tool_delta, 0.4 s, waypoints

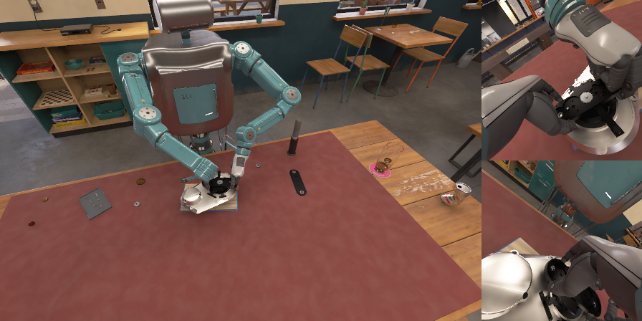R -140 778 635, 0 100 0, -4 0 100, 27, tips 14 18 124, 15 75 125, 6 45 63. L -35 779 637, -26 97 -1, -4 0 100, 27, tips 15 -18 124, 15 -75 125, 6 -45 63. Base. Camera 850, 0 71 70, 100 -1 0

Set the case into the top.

R501500501500500500497i500500500m500500500 L500500501500500500497t500500500i500500500m500500500
